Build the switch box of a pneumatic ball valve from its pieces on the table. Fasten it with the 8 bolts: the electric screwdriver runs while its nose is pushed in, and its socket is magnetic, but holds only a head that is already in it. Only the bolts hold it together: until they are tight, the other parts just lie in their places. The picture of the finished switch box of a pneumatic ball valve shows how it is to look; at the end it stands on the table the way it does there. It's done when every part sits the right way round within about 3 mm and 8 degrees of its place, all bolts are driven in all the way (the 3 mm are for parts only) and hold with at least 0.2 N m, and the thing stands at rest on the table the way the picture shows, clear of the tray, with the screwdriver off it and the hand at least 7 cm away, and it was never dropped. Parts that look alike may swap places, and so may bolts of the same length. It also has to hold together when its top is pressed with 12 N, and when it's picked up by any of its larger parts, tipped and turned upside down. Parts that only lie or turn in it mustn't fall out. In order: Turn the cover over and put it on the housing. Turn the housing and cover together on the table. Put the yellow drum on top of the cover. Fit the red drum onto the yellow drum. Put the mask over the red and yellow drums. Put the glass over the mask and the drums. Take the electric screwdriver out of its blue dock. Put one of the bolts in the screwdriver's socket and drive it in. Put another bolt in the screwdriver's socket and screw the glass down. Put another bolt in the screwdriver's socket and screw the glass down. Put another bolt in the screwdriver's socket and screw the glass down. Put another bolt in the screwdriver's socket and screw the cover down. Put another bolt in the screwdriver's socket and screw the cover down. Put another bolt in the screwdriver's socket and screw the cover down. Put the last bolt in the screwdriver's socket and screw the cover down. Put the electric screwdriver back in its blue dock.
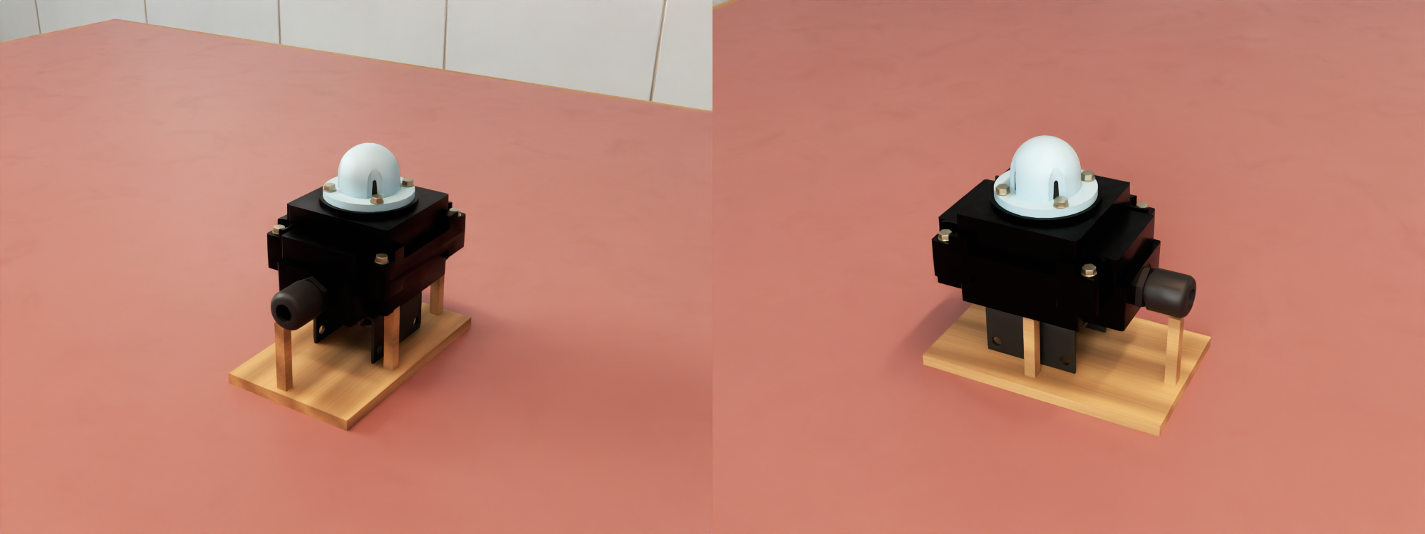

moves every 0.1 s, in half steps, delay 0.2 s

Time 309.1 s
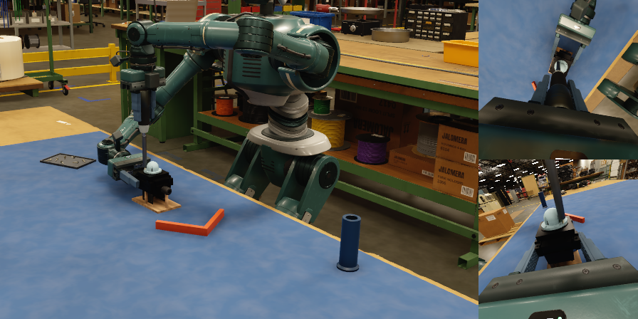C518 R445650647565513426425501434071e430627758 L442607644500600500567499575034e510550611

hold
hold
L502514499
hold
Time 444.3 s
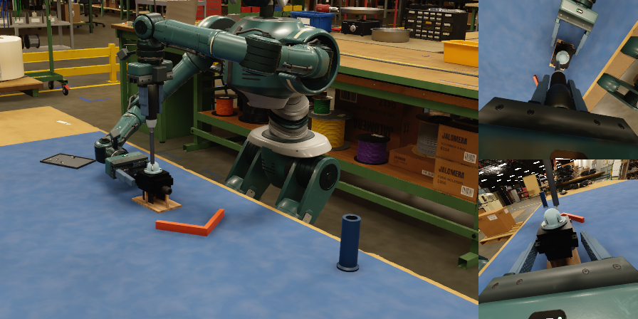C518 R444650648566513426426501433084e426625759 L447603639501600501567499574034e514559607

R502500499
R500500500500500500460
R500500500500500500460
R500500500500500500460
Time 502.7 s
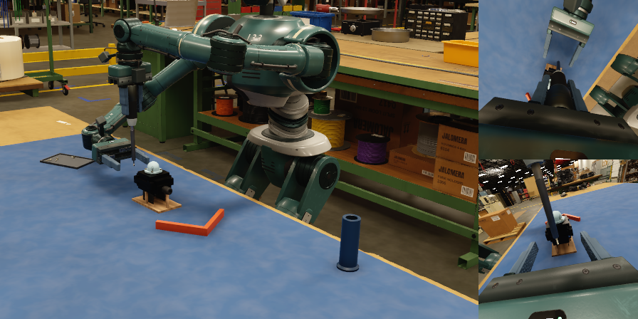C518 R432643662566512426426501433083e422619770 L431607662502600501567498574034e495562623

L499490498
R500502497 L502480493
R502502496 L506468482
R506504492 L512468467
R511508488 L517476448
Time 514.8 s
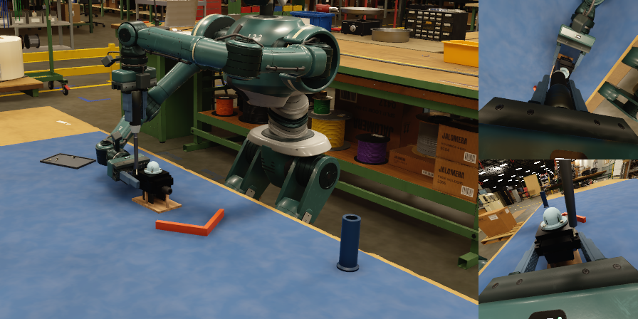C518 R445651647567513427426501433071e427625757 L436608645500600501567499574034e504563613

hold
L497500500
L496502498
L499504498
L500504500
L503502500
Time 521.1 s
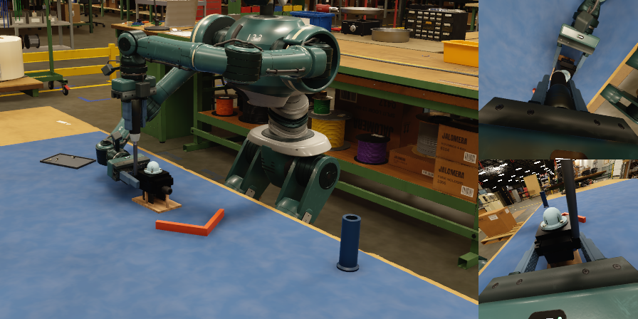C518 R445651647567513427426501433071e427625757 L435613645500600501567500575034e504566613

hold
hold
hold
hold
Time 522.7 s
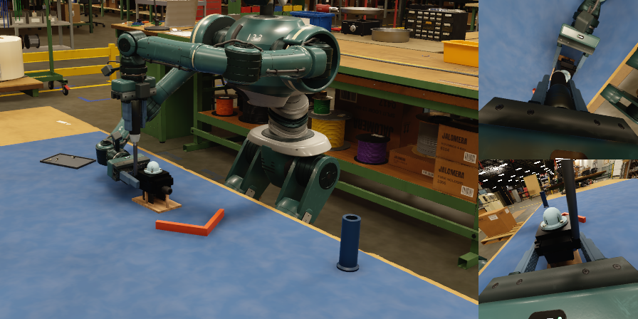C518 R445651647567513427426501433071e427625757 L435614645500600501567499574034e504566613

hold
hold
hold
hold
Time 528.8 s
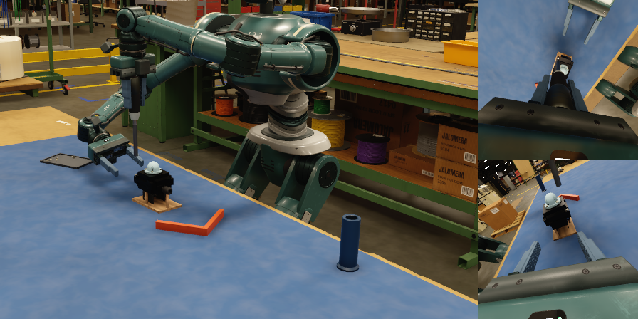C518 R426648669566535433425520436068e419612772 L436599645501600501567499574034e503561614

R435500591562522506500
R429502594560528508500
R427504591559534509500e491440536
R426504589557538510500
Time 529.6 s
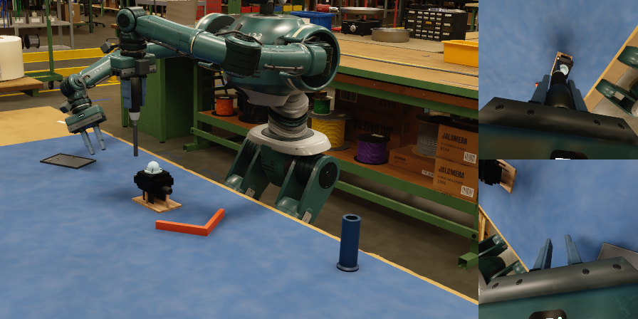C518 R396648709537586465409541506025e412586790 L436599645501600501567499574034e503561614

R428514589542560520500
R431522587538562521500
R443532575532554520500
R455540562525546518500
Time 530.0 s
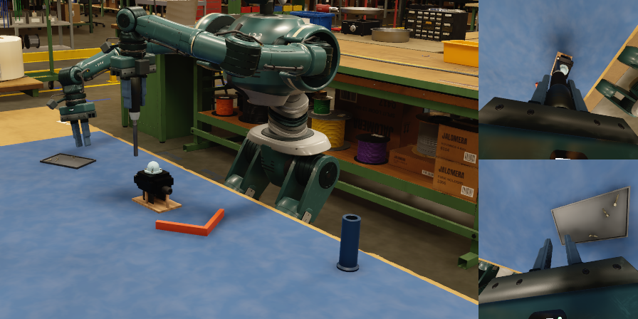C518 R381650728514598485418520553025e414581796 L436599645500600501567499574034e503561614

R472536538516532513500
R486528521508518506500
R496516508
hold
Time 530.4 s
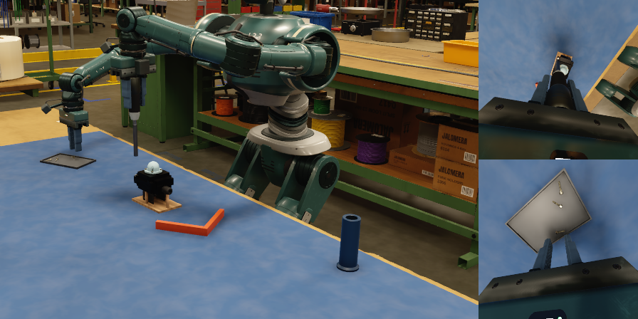C518 R373657739500600499436501577025e415581798 L436599645500600501567499574034e503561614

hold
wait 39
R495502497500498500500
R491506492500496500500
R486512489500494500500
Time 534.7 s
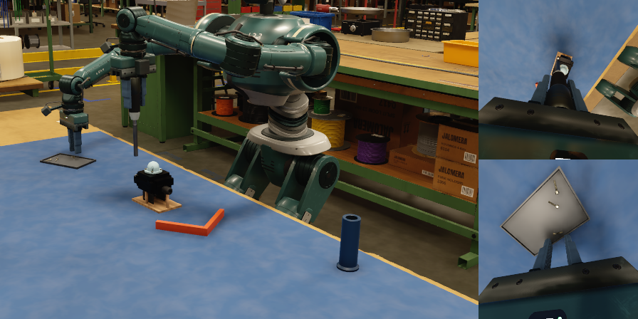C518 R373659740500600499437501577025e415581798 L436599645500600501567499574034e503561614

R484518487500494500500e490504475
R488518492501496502500
R495516497
R498512501500498500500
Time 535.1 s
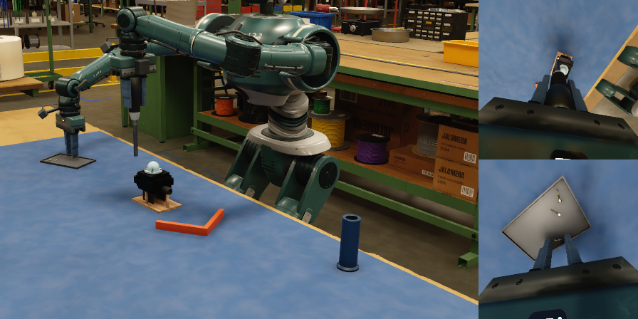C518 R370661738500600499434501575025e413583794 L436599645500600501567499574034e503561614

R500504500500498500475
R502500499500500500500
hold
hold
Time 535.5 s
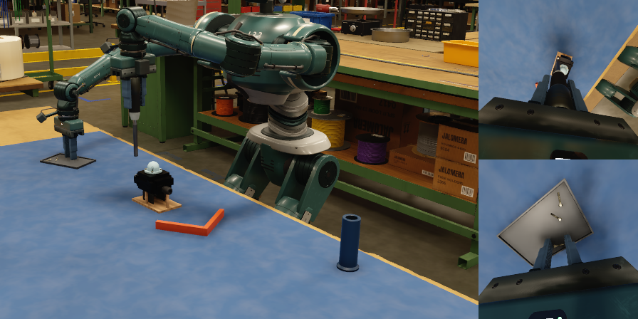C518 R369663737500600500433500574022e413583793 L436599645501600501567499574034e503561614

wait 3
R500496500
R500492500
R493490495
R487492490
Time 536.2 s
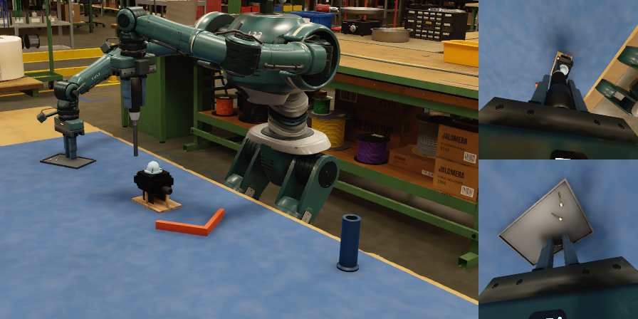C518 R369663737500600500433500574018e413583793 L436599645501600501567499574034e503561614

R486500489
R490508490
R493510495
R496506498500500500514
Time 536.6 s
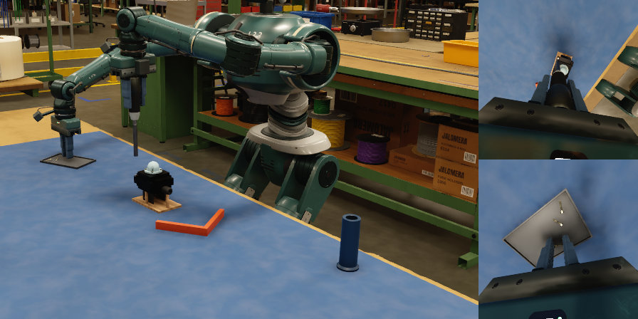C518 R367662735500600500433500574018e412583791 L436599645500600501567499574034e503561614

R500502500500500500507
hold
hold
hold
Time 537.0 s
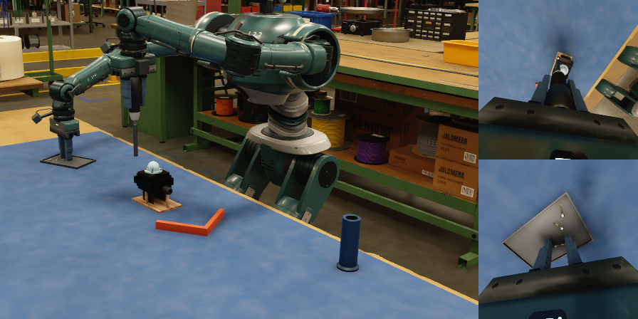C518 R366663735500600500433500574025e412584789 L436599645500600501567499574034e503561614

hold
R501496502
R501488502500490500500
R500482500500476500500
R500484500500452500500
R500490503500430500484
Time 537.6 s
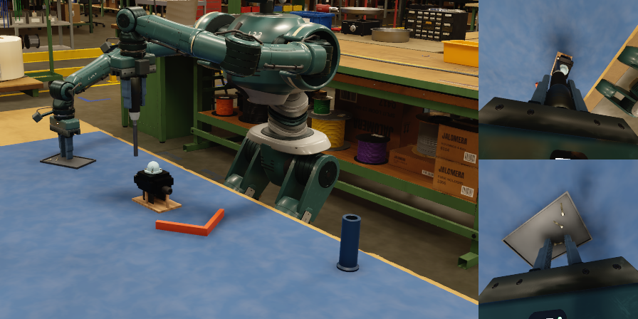C518 R366662735500600500429500571025e412584790 L436599645501600501567499574034e503561614

R499496506500414500500
R501498507500406500500
R502498506500404500500
R502498506500402500500
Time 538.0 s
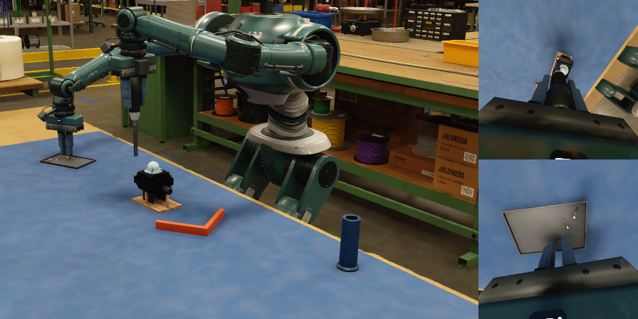C518 R366660736500600500403500526009e412583791 L436599645501600501567499574034e503561614

R502498506500406500500
R502498506500412500500
R501500504500432500500e498492501
R500500503500454500500
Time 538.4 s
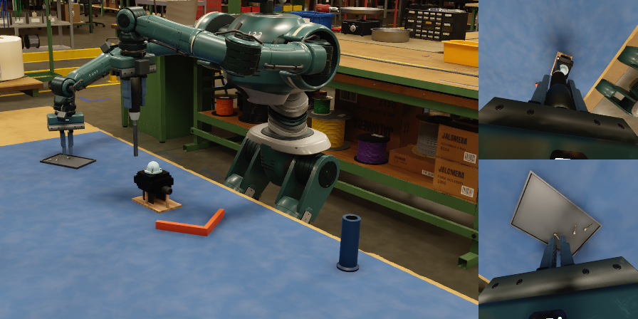C518 R367660737500600500409500458008e412582792 L436599645501600501567499574034e503561614

R498498501500476500500
hold
hold
hold
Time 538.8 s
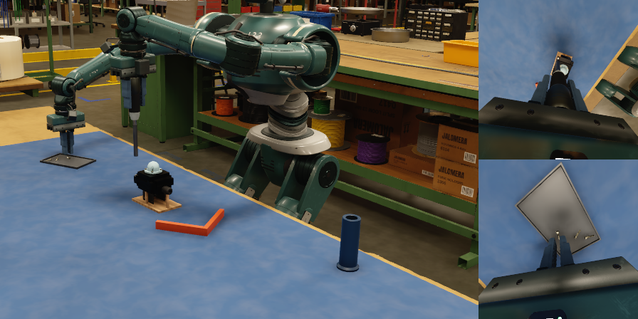C518 R367659738500600500426500433008e412581792 L436599645501600501567499574034e503561614

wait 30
R500502500
R500506500500508500500
R500512500500516500500
R501516502499518498500
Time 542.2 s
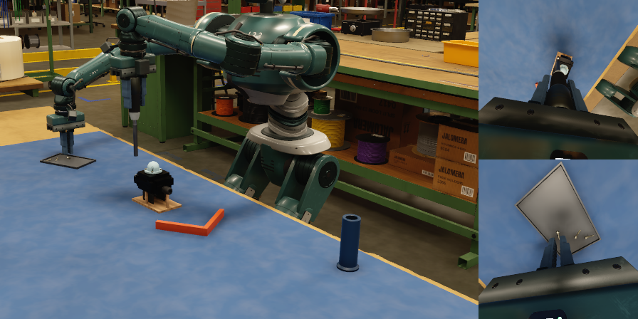C518 R367660738500600500425500434008e412581792 L436599645500600501567499574034e503561614

R501516502499516498500
R501512502500510500500
R500506500500504500503
R500502500500500500503
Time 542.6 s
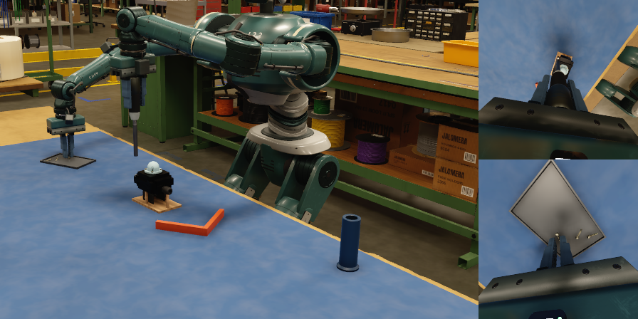C518 R367663738501600499418501443008e412583792 L436599645501600501567499574034e503561614

R500500500500500500495
hold
hold
R499498498
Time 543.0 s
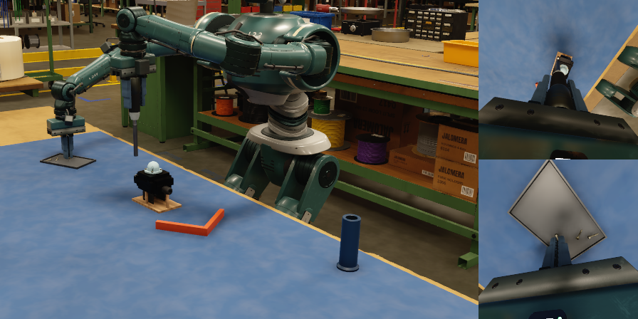C518 R367663738501600500417501444003e412583792 L436599645501600501567499574034e503561614

hold
R500500497
R502502496
hold
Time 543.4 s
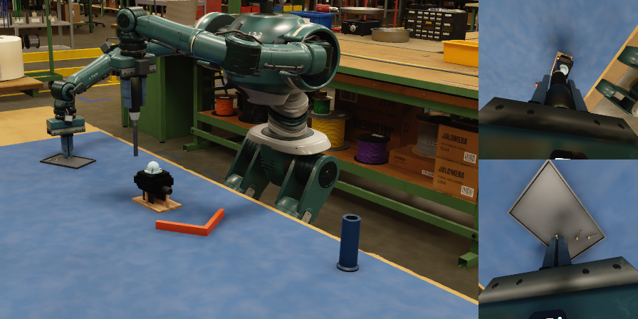C518 R367663738501600500417501444003e412583791 L436599645501600501567499574034e503561614

R502504499
hold
R500504497500500500495
hold
hold
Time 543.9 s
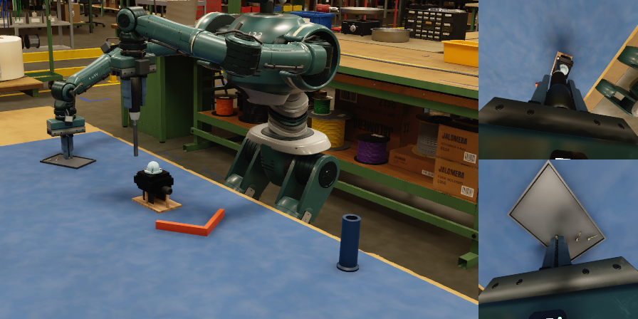C518 R367663737501600500417500444003e412583791 L436599645500600501567499574034e503561614

R500504500
R501500502 L498498501
R501490502499498498500 L498498504500494500500
R505474496496498495500 L498498507500486500500
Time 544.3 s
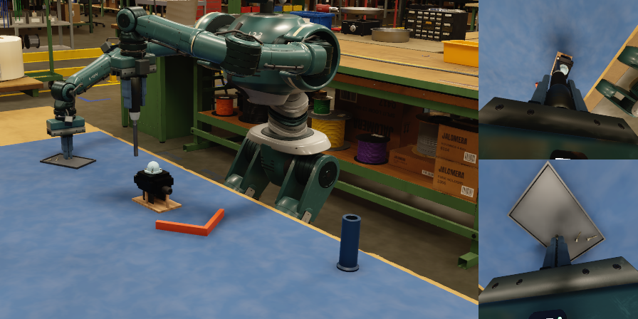C518 R367663737501600500417500444002e412583791 L436599645500600501567499574034e503561614

R518456478490494490500 L498496510500470500500
R538450458482490481500 L496496514500456500500
R558454438473488473500 L495496517500444500500
R571462422468486470500 L495496519500438500500
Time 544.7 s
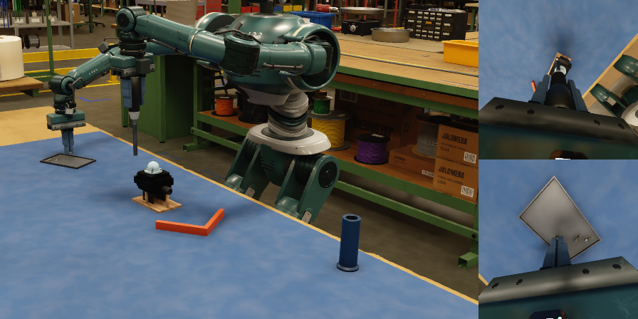C518 R370657734506600494419501441002e412582792 L435599646500600501554499584034e502561615

R577472414465486467500 L496496521500436500500
R582480410462486466500 L496496521500436500500
R585486408462488466500 L496498521500434500500
R589490407462492466500e497526477 L495498519500434500500
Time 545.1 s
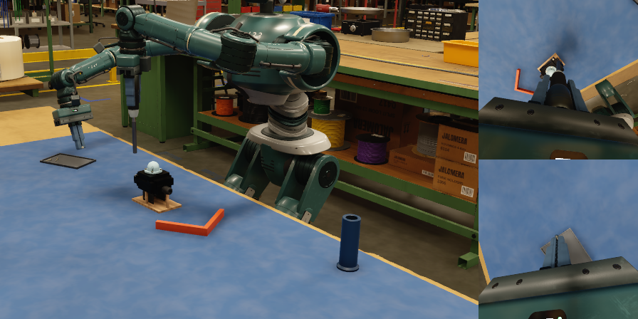C518 R384650718529592474426504433002e412582791 L434599650500600501512499599034e500560617

R589490407462494466500 L495498519499436498500
R588488405461496465500 L495500519499434498500
R583486402461498465500 L495502522500434500500
R577486401462502463500 L494502521500434500500
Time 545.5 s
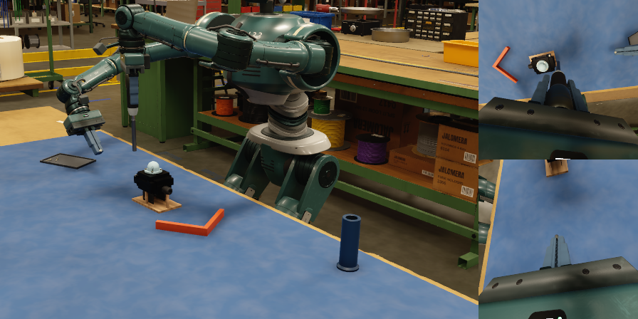C518 R403647698551572453431502428002e412588787 L434598654501600501465500594034e498559619

R577488401462504463500 L494500518500436500500
R575490402464506465500e516562453 L495502517500436500500
R570492409465508467500 L497504518500434500500
R558492422470510470500 L497508515500436500500
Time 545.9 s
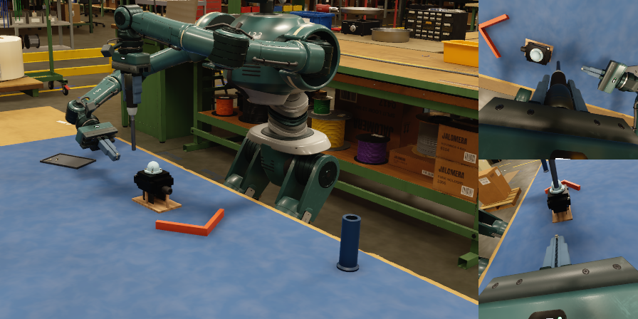C518 R419645677566541437431500428002e413600778 L433599658500600500426500567034e496558622

R543496445478508476500 L497512513498444501500
R528498464486506486500 L498516510498456501500
R513500484 L498518504500472500500
L500518500500486500500
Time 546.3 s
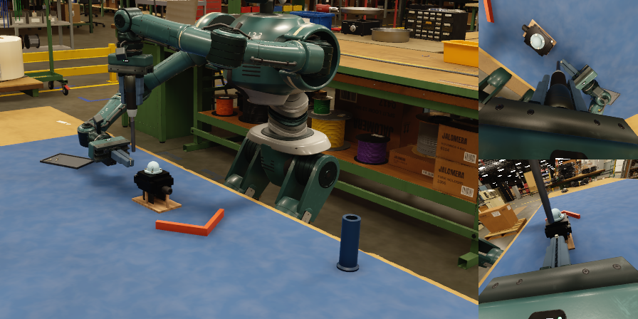C518 R430643662567515428427501432002e418612770 L432601662500600500405500530034e495558623

R501500502500500500500 L502514499
L502508499
hold
L500500500
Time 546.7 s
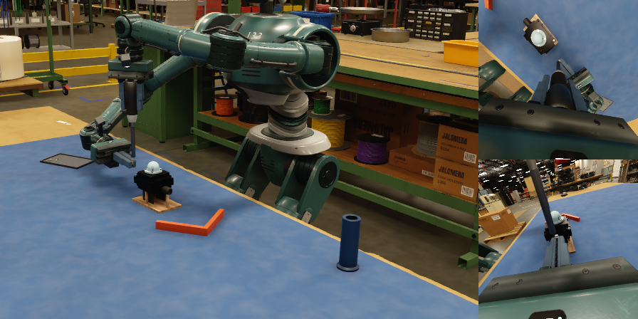C518 R431643661567512427426501433002e419614769 L433605662500600500402500521034e495560623

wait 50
L497502500
L494504499
R500498500 L494506499
L497506500500504500500
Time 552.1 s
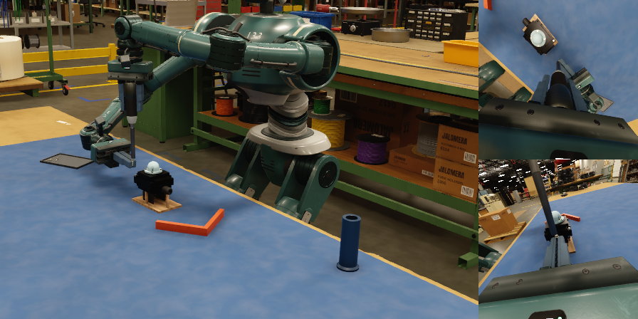C518 R431643661567513427426501433002e419614769 L432606662500600500402500521034e495560623

L500504500500520500500
L502502499500542500500
L502502499500568500500
L502502499502584499500
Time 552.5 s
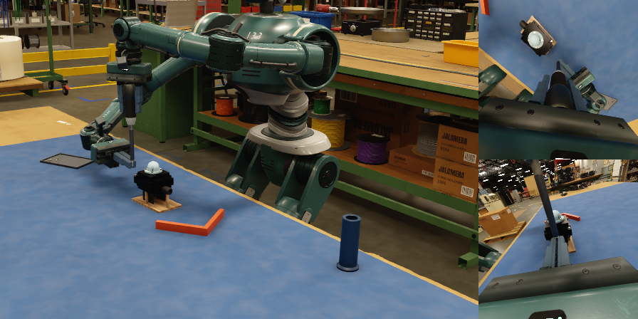C518 R431644661567513427426501433002e419614769 L432607662500600500405500531034e494561623

L500500500502594499500
L500500500502596499500
L500502503503596500500
L504502505503596500500
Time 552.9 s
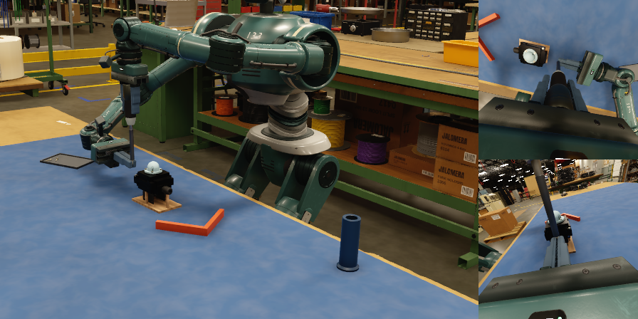C518 R431643661567513427426501433001e419614769 L431607661500600500440500580034e494562623

L503502503503596500500
L500502500502594499500
R499498498 L500504500503590497500
L502504499502586499500
